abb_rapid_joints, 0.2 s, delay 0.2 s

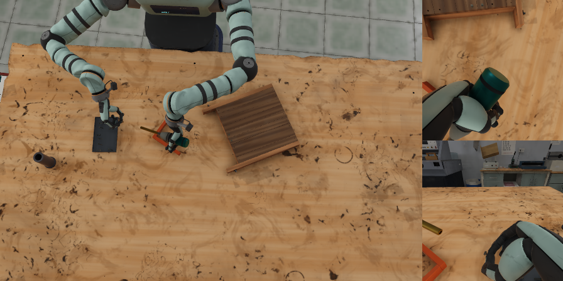R joints 64 68 -26 116 81 -79 117, 625 -179 98, 16 66 -74, 92 -36 -12, 0, tips 15 33 90, 16 44 91, 5 36 58. L joints 110 37 -61 74 -141 96 0, 737 16 147, 83 -40 -39, 30 -28 91, 0, tips 15 -44 99, 20 -44 104, 4 -34 99. Torso joints 80. Base. Camera 1035 175 1466, -25 -1 -97, -5 100 1
T_ROB_R: MoveAbsJ [64.3,68.4,-26.4,116.0,81.0,-79.0,116.6], vmax, fine, tool0;
T_ROB_R: g_MoveTo 0.0;
T_ROB_R: Set_thumb [14.7,33.3,90.4];
T_ROB_R: Set_index [15.9,43.5,91.5];
T_ROB_R: Set_middle [5.3,36.4,58.2];
T_ROB_L: MoveAbsJ [109.6,37.3,-60.9,73.7,-141.0,96.4,0.4], vmax, fine, tool0;
T_ROB_L: g_MoveTo 0.0;
T_ROB_L: Set_thumb [14.6,-43.5,99.2];
T_ROB_L: Set_index [19.8,-44.3,104.3];
T_ROB_L: Set_middle [4.2,-34.0,99.4];
Set_torso [79.9];
Set_base [0.0,0.0,0.0];

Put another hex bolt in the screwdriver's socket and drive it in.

T_ROB_R: MoveAbsJ [65.6,64.6,-28.7,119.0,69.3,-81.5,122.2], vmax, fine, tool0;
T_ROB_R: Set_thumb [14.8,35.3,89.3];
T_ROB_R: Set_index [16.0,41.8,90.5];
T_ROB_R: Set_middle [5.2,36.4,58.8];
T_ROB_L: MoveAbsJ [109.7,37.3,-60.9,73.6,-140.8,96.6,0.2], vmax, fine, tool0;
T_ROB_L: Set_thumb [24.5,-59.3,89.4];
T_ROB_L: Set_index [15.6,-25.3,93.9];
T_ROB_L: Set_middle [4.2,-33.3,99.2];
